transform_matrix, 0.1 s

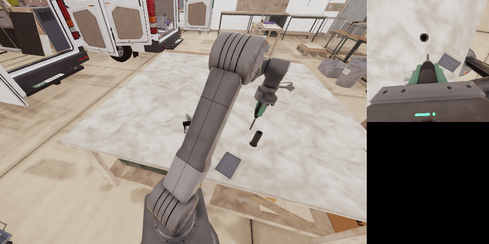R 423 -474 282, -1 -1 -100, -98 18 1, 32. Base. Camera -86 -13 735, 73 -10 -68, -13 -99 0
matrix: -0.178 -0.984 -0.007 0.423 -0.984 0.178 -0.007 -0.474 0.008 0.006 -1.000 0.282; gripper: 0.032
base: 0.000 0.000 0.000

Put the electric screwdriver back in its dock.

matrix: -0.177 -0.984 -0.005 0.420 -0.984 0.177 -0.012 -0.521 0.012 0.003 -1.000 0.281; gripper: 0.000
